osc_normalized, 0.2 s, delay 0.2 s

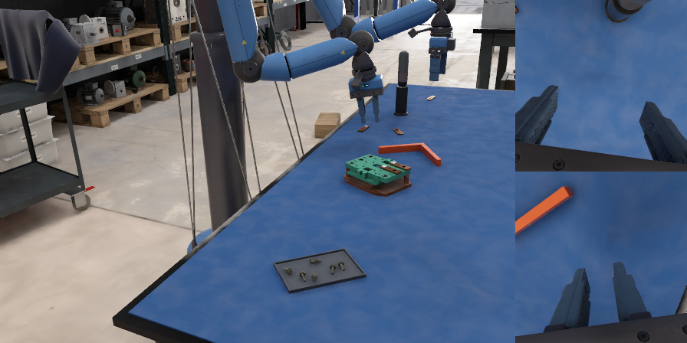R 416 -1 77, 13 8 -99, -96 -24 -15, 29. L 543 300 152, 0 0 -100, 0 100 0, 94. Base. Camera 877 -1463 559, -47 79 -39, 87 49 -6

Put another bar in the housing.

[-0.107, 0.198, -0.098, -0.033, 0.080, -0.147, 0.27, 0.000, 0.000, 0.000, 0.000, 0.000, 0.000, -1.00, 0.000, 0.000, 0.000]
